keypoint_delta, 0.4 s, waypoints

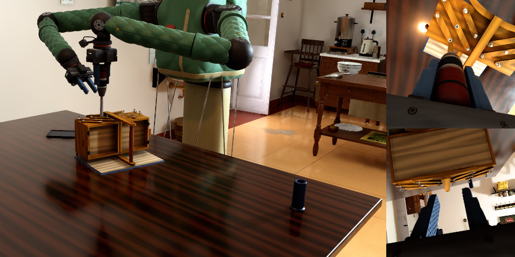R -416 394 1924, 61 56 -57, 68 0 73, 33. L -326 312 1703, -1 100 0, 60 1 80, 35. Camera 631, 1 27 96, 100 -5 0

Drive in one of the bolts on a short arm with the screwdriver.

R499500499502501502501501502 L498499500498499492510500508
